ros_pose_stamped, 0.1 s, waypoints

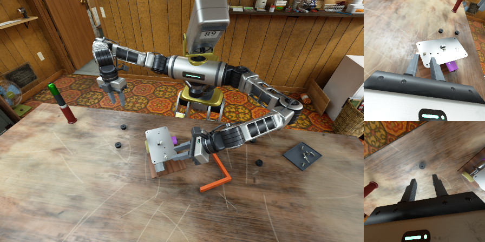R 380 -280 172, 0 0 -100, 0 100 0, 41. L 535 70 136, 16 -82 -55, -98 -19 -1, 30. Base. Camera 871 215 635, -69 -25 -68, -34 94 -1
right_pose: {position: {x: 0.3802, y: -0.2798, z: 0.1724}, orientation: {x: 0.000, y: 1.000, z: -0.002, w: 0.001}}
right_gripper: {position: 0.0405}
left_pose: {position: {x: 0.5348, y: 0.0697, z: 0.1364}, orientation: {x: 0.680, y: -0.561, z: 0.366, w: 0.298}}
left_gripper: {position: 0.0295}
base: {forward: 0.0000, left: 0.0000, turn_left: 0.000}

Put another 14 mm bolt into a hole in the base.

right_pose: {position: {x: 0.3798, y: -0.2799, z: 0.1724}, orientation: {x: -0.003, y: 1.000, z: 0.000, w: 0.000}}
left_pose: {position: {x: 0.5264, y: 0.0955, z: 0.1344}, orientation: {x: 0.742, y: -0.499, z: 0.373, w: 0.248}}
left_gripper: {position: 0.0201}
base: {forward: -0.0007, left: 0.0001, turn_left: 0.000}
